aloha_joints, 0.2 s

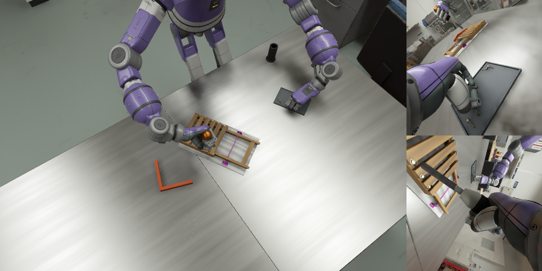R joints 45 61 -28 74 -43 55 15, 559 -350 156, 88 23 -42, -27 96 -4, 0, tips 35 63 102, 20 36 70, 5 35 69, -9 32 63. L joints 65 23 -46 53 91 -72 -87, 515 106 -1, -4 -14 -99, 2 99 -14, 4, tips 17 -34 105, 18 -61 108, 6 -43 74, -10 -40 66. Torso joints 457. Base. Camera 899 -590 1100, -39 22 -89, 55 84 -3
[1.131, 0.406, -0.796, 0.917, 1.588, -1.257, -1.516, 0.04, 0.017, -0.034, 0.105, 0.018, -0.061, 0.108, 0.006, -0.043, 0.074, -0.010, -0.040, 0.066, 0.782, 1.064, -0.491, 1.284, -0.753, 0.961, 0.268, 0.00, 0.035, 0.063, 0.102, 0.020, 0.036, 0.070, 0.005, 0.035, 0.069, -0.009, 0.032, 0.063, 0.457, 0.000, 0.000, 0.000]

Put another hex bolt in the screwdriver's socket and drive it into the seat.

[1.130, 0.409, -0.796, 0.925, 1.586, -1.259, -1.510, 0.05, 0.017, -0.032, 0.107, 0.017, -0.061, 0.108, 0.006, -0.043, 0.074, -0.010, -0.040, 0.066, 0.785, 1.067, -0.495, 1.287, -0.757, 0.961, 0.278, 0.00, 0.034, 0.066, 0.101, 0.021, 0.045, 0.055, 0.006, 0.045, 0.056, -0.011, 0.044, 0.052, 0.457, 0.000, 0.000, 0.000]
